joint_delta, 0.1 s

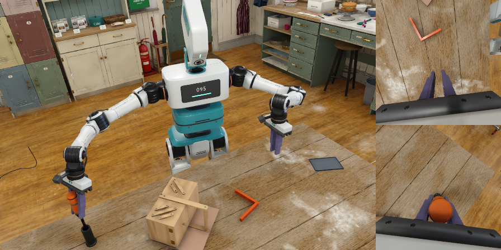R joints 72 65 -57 59 -115 88 -143, 527 -641 959, 19 -20 -96, -74 -67 -1, 36. L joints 69 49 -55 105 -99 112 -28, 452 259 978, 0 0 -100, -98 -21 0, 20. Torso joints 369. Base. Camera 1415 -338 1854, -82 16 -55, 25 97 -8

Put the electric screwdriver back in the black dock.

R494501500501501494502464 L500501500501500500500500 B500500500
